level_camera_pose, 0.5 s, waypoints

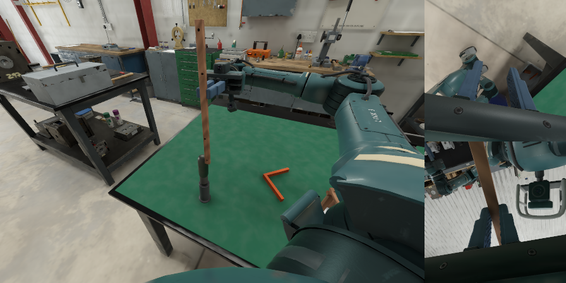R -14 124 332, -41 -5 -91, 91 -5 -41, 13. L -449 292 56, 0 100 0, 10 0 100, 37. Base. Head -35 38. Camera 565, 0 61 79, 100 0 0
R496531333459495409591495459013 L388573264500600500510500600037 B500500500 E500500

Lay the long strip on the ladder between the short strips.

R501532338460516410585544470000 E502501
